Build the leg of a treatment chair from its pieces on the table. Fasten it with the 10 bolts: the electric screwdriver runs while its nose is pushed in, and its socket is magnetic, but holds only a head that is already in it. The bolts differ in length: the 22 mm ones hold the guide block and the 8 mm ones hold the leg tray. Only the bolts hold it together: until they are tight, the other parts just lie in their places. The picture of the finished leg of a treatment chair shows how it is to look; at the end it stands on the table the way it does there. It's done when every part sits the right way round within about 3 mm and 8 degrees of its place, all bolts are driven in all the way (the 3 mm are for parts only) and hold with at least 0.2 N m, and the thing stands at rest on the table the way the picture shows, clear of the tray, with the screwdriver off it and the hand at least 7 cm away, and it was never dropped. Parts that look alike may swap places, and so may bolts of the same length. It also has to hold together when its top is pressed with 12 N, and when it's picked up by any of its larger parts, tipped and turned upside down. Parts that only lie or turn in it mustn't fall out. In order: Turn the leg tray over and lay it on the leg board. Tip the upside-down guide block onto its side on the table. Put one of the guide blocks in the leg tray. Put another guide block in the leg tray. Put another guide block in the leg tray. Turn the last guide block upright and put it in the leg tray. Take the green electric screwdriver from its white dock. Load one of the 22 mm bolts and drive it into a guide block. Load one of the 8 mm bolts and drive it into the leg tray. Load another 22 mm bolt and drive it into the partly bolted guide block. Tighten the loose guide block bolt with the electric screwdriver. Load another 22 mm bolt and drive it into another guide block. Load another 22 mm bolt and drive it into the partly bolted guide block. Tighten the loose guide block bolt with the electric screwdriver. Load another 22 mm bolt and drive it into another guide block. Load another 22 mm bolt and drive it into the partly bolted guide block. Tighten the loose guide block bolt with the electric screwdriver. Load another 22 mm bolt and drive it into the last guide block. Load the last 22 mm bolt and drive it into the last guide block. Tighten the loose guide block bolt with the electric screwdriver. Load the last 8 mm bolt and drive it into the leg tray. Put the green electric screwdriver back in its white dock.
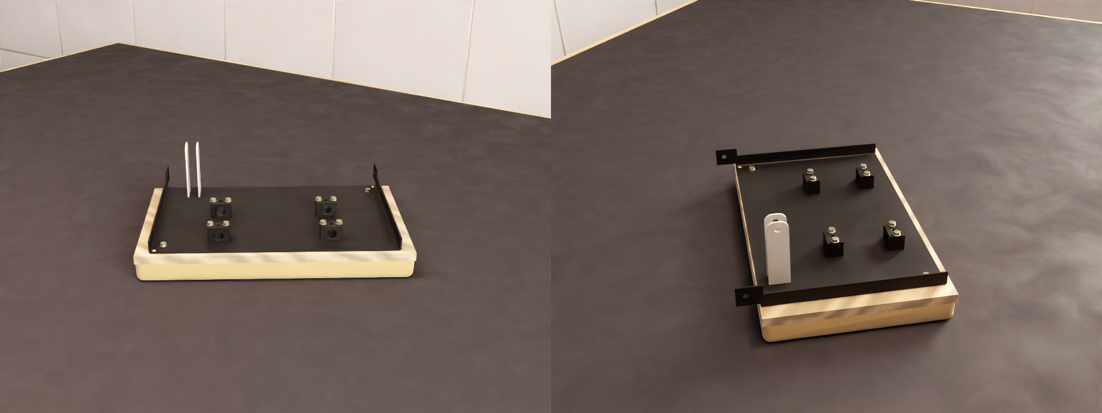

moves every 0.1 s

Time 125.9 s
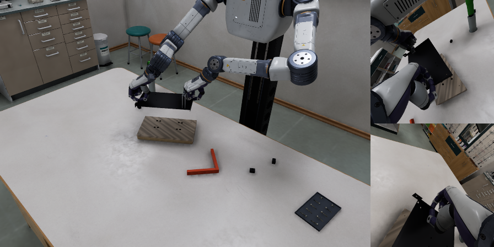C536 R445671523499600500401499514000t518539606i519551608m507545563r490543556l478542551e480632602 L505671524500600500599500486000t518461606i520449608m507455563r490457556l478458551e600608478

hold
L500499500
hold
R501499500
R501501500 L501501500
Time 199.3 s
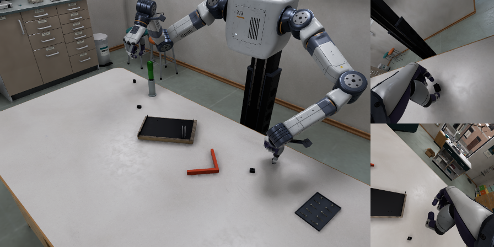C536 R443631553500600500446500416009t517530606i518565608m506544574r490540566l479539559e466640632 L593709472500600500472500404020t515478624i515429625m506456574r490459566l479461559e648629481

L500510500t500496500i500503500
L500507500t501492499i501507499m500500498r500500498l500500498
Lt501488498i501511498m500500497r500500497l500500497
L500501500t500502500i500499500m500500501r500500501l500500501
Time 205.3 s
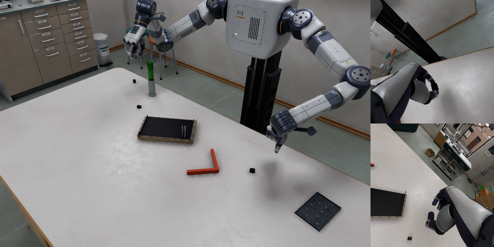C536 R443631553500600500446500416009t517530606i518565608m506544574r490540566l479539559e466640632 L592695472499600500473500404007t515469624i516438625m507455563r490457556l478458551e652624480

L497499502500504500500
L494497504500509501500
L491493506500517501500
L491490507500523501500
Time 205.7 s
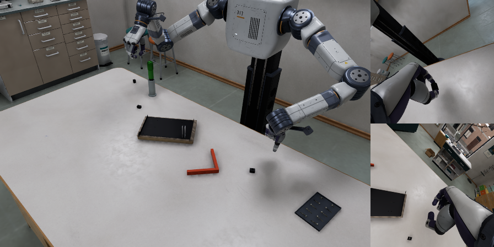C536 R443631553500600500446500416009t517530606i518565608m506544574r490540566l479539559e466640632 L591694474498600500462500407007t515469624i516438625m507455563r490457556l478458551e650625479

L496487505500528500500
L504484502500529498500e491492493
L510484499500525497500e495485492
L513486497500519496500e498482493
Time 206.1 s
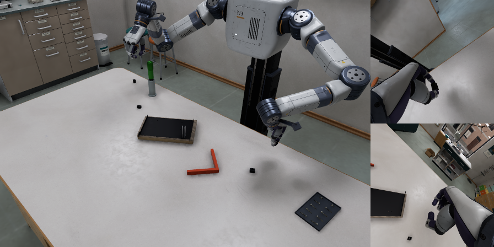C536 R443631553500600500446500416009t517530606i518565608m506544574r490540566l479539559e466640632 L590689475499600501434500425007t515469624i516438625m507455563r490457556l478458551e647622477

L510491497500511497500
hold
hold
hold
hold
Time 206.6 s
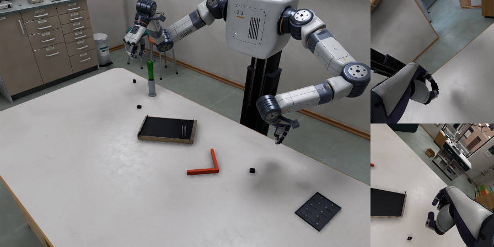C536 R443631553500600500446500416009t517530606i518565608m506544574r490540566l479539559e466640632 L594686474502600501424502434007t515469624i516438625m507455563r490457556l478458551e647619476

Lt502491497
B500500495
B500499486
Lt501491498 B500498474
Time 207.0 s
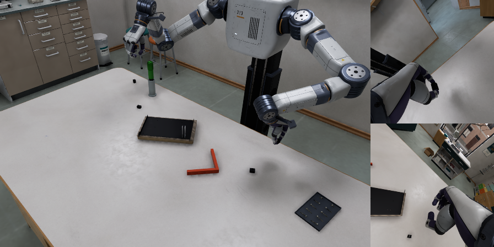C536 R442631557500600500444500417009t517530606i518565608m506544574r490540566l479539559e466640634 L590686474502600501423502436007t515469624i516438625m507455563r490457556l478458551e644619475

B500497463
B500496453
Li501509497 B500495445
B500495437
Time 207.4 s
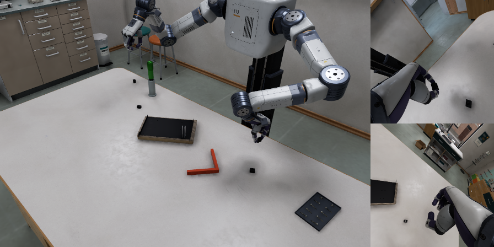C536 R435631581500600500432500426009t517530606i518565608m506544574r490540566l479539559e470640652 L570686477503600500414502448008t515469624i516438625m507455563r490457556l478458551e625619470

B501495431
Lt501490497 B501494425
B501494422
B502494420
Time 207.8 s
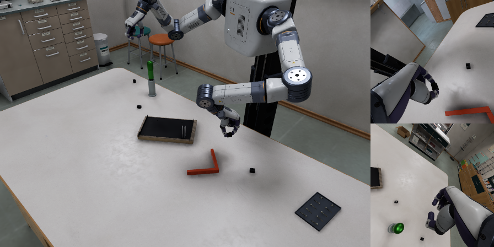C536 R432631613500600500419500441009t517530606i518565608m506544574r490540566l479539559e482640678 L544686485503600500406502466007t515469624i516438625m507455563r490457556l478458551e594619468

B503494419
B503494420
B503494425
B503495429
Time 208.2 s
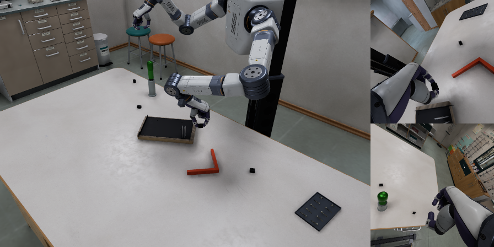C536 R436631656500600500407500464009t517530606i518565608m506544574r490540566l479539559e499640703 L511686503503600499400503492007t515469624i516438625m507455563r490457556l478458551e559619472

B503496435
B502497443
B502497452
Lt500491498 B502498462
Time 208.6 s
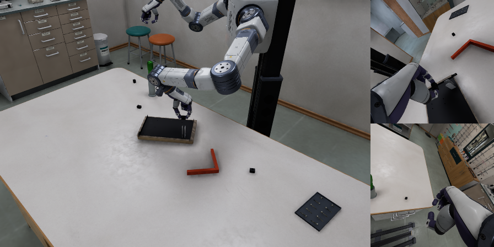C536 R445631680500600500402500479009t517530606i518565608m506544574r490540566l479539559e516640718 L494686517502600499400502508007t515469624i516438625m507455563r490457556l478458551e534619480

B502498471
B501499482
Lt501490497
hold
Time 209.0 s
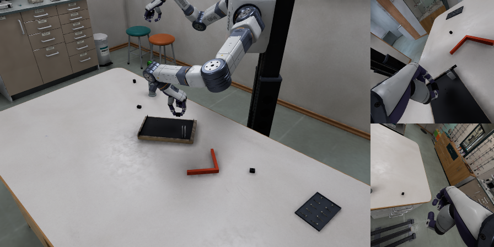C536 R447631687500600500401500484009t517530606i518565608m506544574r490540566l479539559e522640722 L489686522502600498401502512007t515469624i516438624m507455563r490457556l478458551e526619484

hold
hold
hold
hold
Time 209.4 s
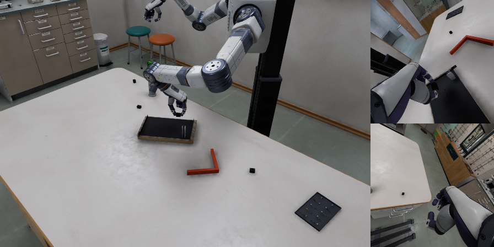C536 R447631687500600500401500484009t517530606i518565608m506544574r490540566l479539559e521640722 L489686522502600499401502512007t515469624i516438624m507455563r490457556l478458551e526619484

hold
hold
hold
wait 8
L500501500
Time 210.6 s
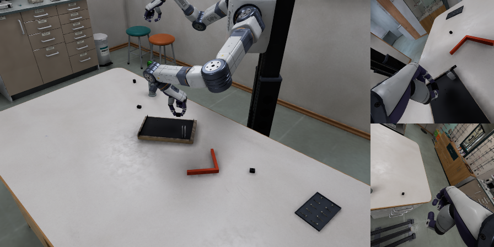C536 R447631687500600500401500484009t517530606i518565608m506544574r490540566l479539559e521640722 L489686522502600499401502512007t515469624i516438624m507455563r490457556l478458551e526619484

L500505500
L500511500e497500502
L500519500
L499524500e494503504
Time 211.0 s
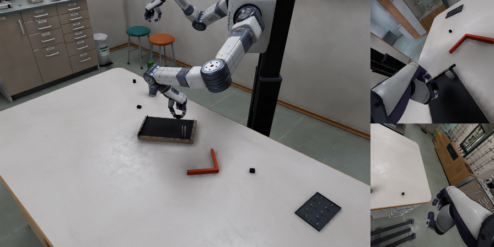C536 R447631687500600500401500484009t517530606i518565608m506544574r490540566l479539559e522639722 L489690522502600499401502512007t515469624i516438624m507455563r490457556l478458551e525619484

L500528500
L500526500
L501522500
L501516500
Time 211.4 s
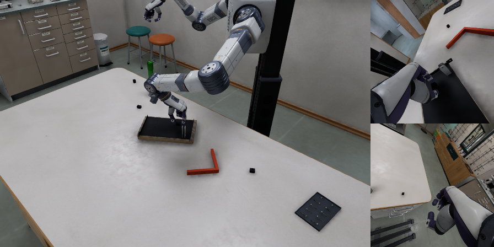C536 R447631687500600500401500484009t517530606i518565608m506544574r490540566l479539559e521640722 L489699522502600499401502512007t515469624i516438624m507455563r490457556l478458551e524623486

L500509500
hold
L500500500
hold
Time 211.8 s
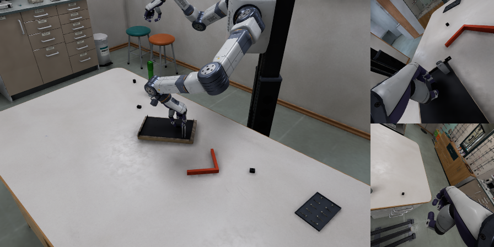C536 R447631687500600500401500484009t517530606i518565608m506544574r490540566l479539559e521640722 L489702522502600499401502512007t515469624i516438624m507455563r490457556l478458551e523624487

hold
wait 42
L500503500
L500505501
L500507501
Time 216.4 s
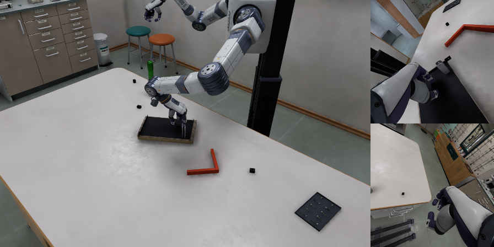C536 R447631687500600500401500484009t517530606i518565608m506544574r490540566l479539559e521640722 L489703522502600499401502512007t515469624i516438624m507455563r490457556l478458551e523624487

L500506501
L500505500
L500503501
L500503500
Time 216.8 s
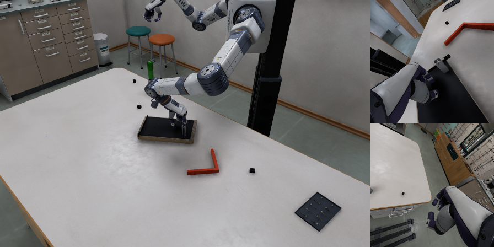C536 R447631687500600500401500484009t517530606i518565608m506544574r490540566l479539559e521640722 L489705522502600499401502512007t515469624i516438624m507455563r490457556l478458551e523625488

hold
L500502500
Lt502491498
hold
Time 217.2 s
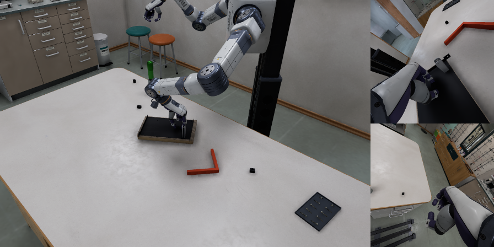C536 R447631687500600500401500484009t517530606i518565608m506544574r490540566l479539559e521640722 L489705522502600499401502512007t515468624i516438625m507455563r490457556l478458551e523625488

L500500500
hold
hold
hold
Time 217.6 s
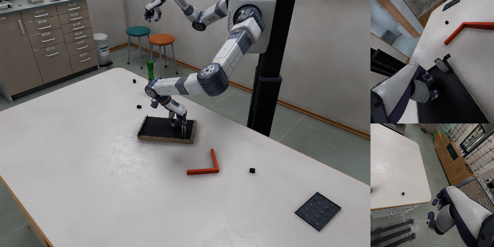C536 R447631687500600500401500484009t517530606i518565608m506544574r490540566l479539559e521640722 L489705522502600499401502512007t515469624i516438625m507455563r490457556l478458551e523625488

hold
hold
hold
hold
hold
hold
Lt501490497
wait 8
Lt500491497
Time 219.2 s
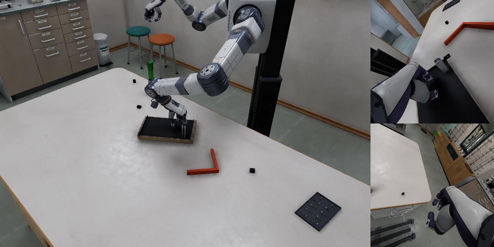C536 R447631687500600500401500484009t517530606i518565608m506544574r490540566l479539559e521640722 L489705522502600499401502512007t515468624i516438625m507455563r490457556l478458551e523625488

hold
hold
hold
hold
hold
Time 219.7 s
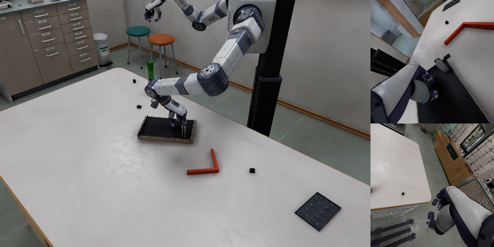C536 R447631687500600500401500484009t517530606i518565608m506544574r490540566l479539559e521640722 L489705522502600499401502512007t515469624i516438625m507455563r490457556l478458551e523625488

hold
hold
hold
Lt501491498
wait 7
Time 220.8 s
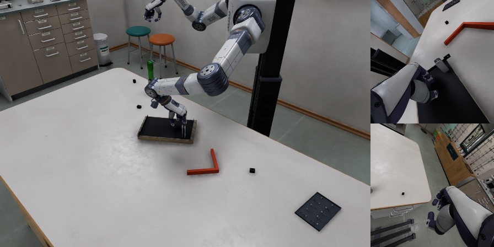C536 R447631687500600500401500484009t517530606i518565608m506544574r490540566l479539559e521640722 L489705522502600499401502512007t515469624i516438625m507455563r490457556l478458551e523625488

Lt501493498i501507498
Lt500498499i500502499
Lt500501500i500499500
Lt500503500i500497500
Lt500504500i500496500
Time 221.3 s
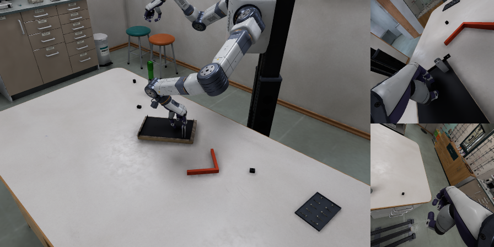C536 R447631687500600500401500484009t517530606i518565608m506544574r490540566l479539559e521640722 L489705522502600499401502512010t515471624i516435625m507455563r490457556l478458551e523625488

hold
Li500499500
hold
Li500501500
Lt500501500
hold
hold
hold
hold
Lt501501501
hold
hold
hold
hold
hold
hold
Lt500501500
hold
hold
hold
hold
hold
hold
hold
hold
Lt500501500
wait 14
Lt500500499
hold
hold
Lt500502501i500498501m500501505r500502503l500502504
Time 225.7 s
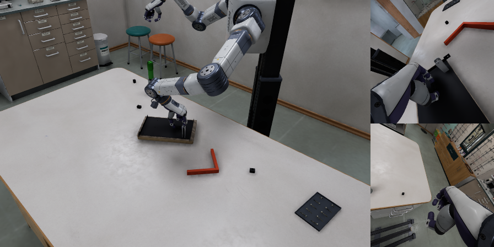C536 R447631687500600500401500484009t517530606i518565608m506544574r490540566l479539559e521640722 L489705522502600499401502512014t515473623i515434624m507455563r490457556l478458551e523625488

Lm500502507r500503504l500501503
Li499498500m500501509r500501505l501502506
Lr500500504
Li500499500m500500502r500500504l501501504
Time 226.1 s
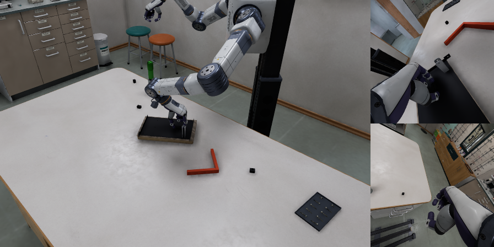C536 R447631687500600500401500484009t517530606i518565608m506544574r490540566l479539559e521640722 L489705522502600499401502512015t515474624i515432625m507457572r490459561l479460556e523625488

Lt500502500m500500501r500500502
Lr500500502
Lr500500501
Lt501502501
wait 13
Lt500502500
hold
hold
hold
Lt500501500
hold
hold
hold
hold
hold
hold
hold
hold
hold
hold
hold
L500498500
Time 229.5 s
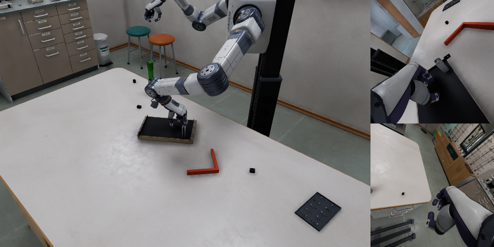C536 R447631687500600500401500484009t517530606i518565608m506544574r490540566l479539559e521640722 L489705522502600499401502512017t515476624i515431625m507457572r490459564l479461558e523625488

L500494499
L500485499
L499475500t500499500m499499501r500501501l500500501
L498464500
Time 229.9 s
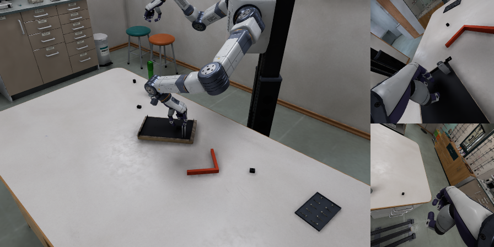C536 R447631687500600500401500484009t517530606i518565608m506544574r490540566l479539559e521640722 L489700522502600499401502512018t515476624i515431625m507457573r490459564l479461558e524623486

L497455499500499501500m500499502r500500501
L489451497498495506500m500500501r500500501
L479454495496490512500t500502500i500498500
L469459493495487517500
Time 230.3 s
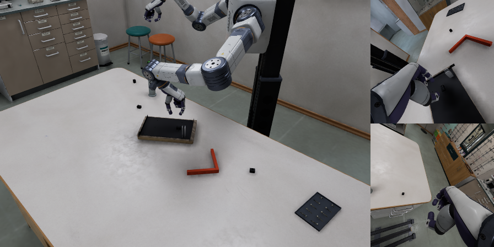C536 R447631687500600500401500484009t517530606i518565608m506544574r490540566l479539559e521640722 L486684521497600497400497508017t515475624i515431625m506456574r490460566l479461559e526616483

L463462491494485520500
L461463491494484521500
L460464492493483521500
L460464492493483522500
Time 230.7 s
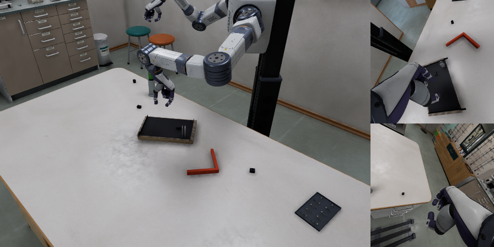C536 R447631687500600500401500484009t517530606i518565608m506544574r490540566l479539559e521640722 L469667517470594484406467487020t515477624i516429625m506456574r490460566l479461559e526611481

L460464492493483522500e494487501
L459464492494484522500
L459464492494484522500
L459465491493484522500
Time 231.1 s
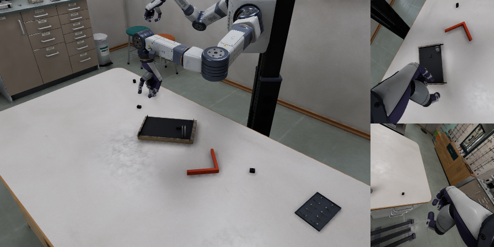C536 R447631687500600500401500484009t517530606i518565608m506544574r490540566l479539559e521639722 L454654514452582470422444473020t515477624i516429625m506456574r490460566l479461559e523606482

L459465492493483522500
L461464492494483522500
L464463490495482522500
L473462486498481521500
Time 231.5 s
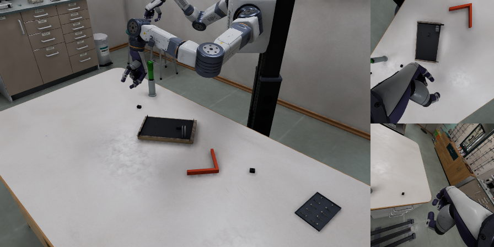C536 R447631687500600500401500484009t517530606i518565608m506544574r490540566l479539559e521639722 L437638509439560448453420463020t515477624i516429625m506456574r490460566l479461559e518604485

L484460481502479521500
L494458477505477522500
L498456475507476522500
L499456474507477522500
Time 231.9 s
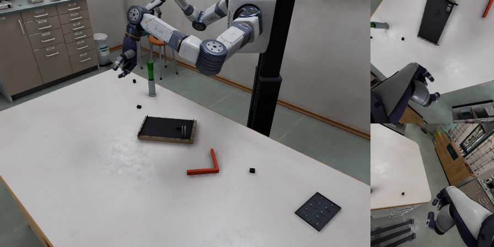C536 R447631687500600500401500484009t517530606i518565608m506544574r490540566l479539559e521639722 L432623501441547434486414451020t515477624i516429625m506456574r490460566l479461559e520601483

L498457474507477521500e511489492
L497458475507476521500
L497457475507476521500
L498457475507476522500
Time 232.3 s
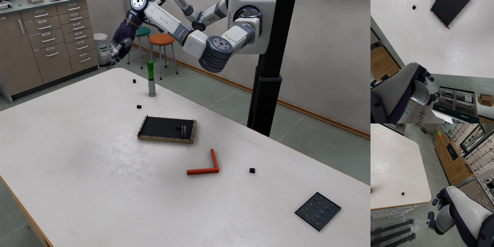C536 R447631687500600500401500484009t517530606i518565608m506544574r490540566l479539559e521640722 L432604490454538420531423445020t515477624i516429625m506456574r490460566l479461559e523597481

L498457474507476522500
L499458474507477522500
L499459474508477521500
L503467473509476520500
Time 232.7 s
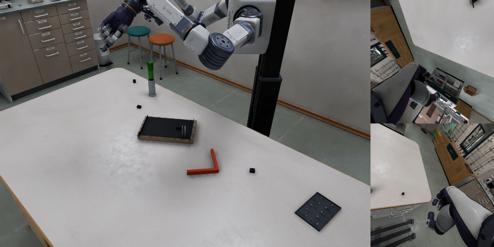C536 R447631687500600500401500484009t517530606i518565608m506544574r490540566l479539559e521640722 L432588479470536412568443454020t515477624i516429625m506456574r490460566l479461559e523594481

L510476472510476519500
L517486471512476518500
L521491471513476518500
L523494470514476518500e518499491
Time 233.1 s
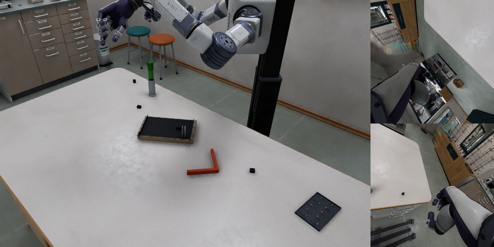C536 R447631687500600500401500484009t517530606i518565608m506544574r490540566l479539559e521640722 L438581468490546412591469473020t515477624i516429625m506456574r490460566l479461559e526594479

L523495471514476517500
L524494470514476517500
L523494471514476517500
L523494470514476517500
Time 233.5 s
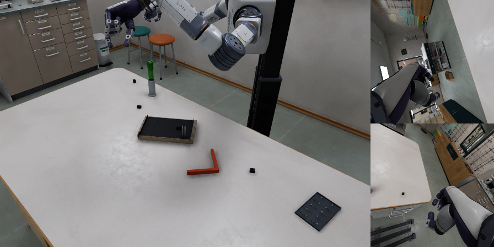C536 R447631687500600500401500484009t517530606i518565608m506544574r490540566l479539559e521640722 L448579457504562421600494501020t515477624i516429625m506456574r490460566l479461559e532594476

L524495469514476517500
L524495469514476517500
L525496469514476518500
L524503473514476516500
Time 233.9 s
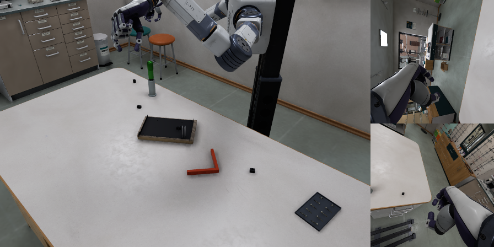C536 R447631687500600500401500484009t517530606i518565608m506544574r490540566l479539559e521640722 L457578446511577438593514534020t515477624i516429625m506456574r490460566l479461559e538594474

L524513477515474514500
L523523483515474511500e516500495
L524530486516473510500
L524534487516473509500
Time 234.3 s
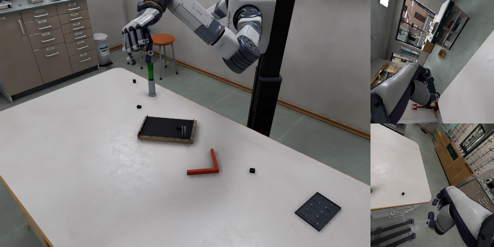C536 R447631687500600500401500484009t517530606i518565608m506544574r490540566l479539559e521640722 L465584439514589456576518563020t515477624i516429625m506456574r490460566l479461559e544594472

L525535488517473509500
L525535488517473509500
L525535487516473509500
L526536487516473509500
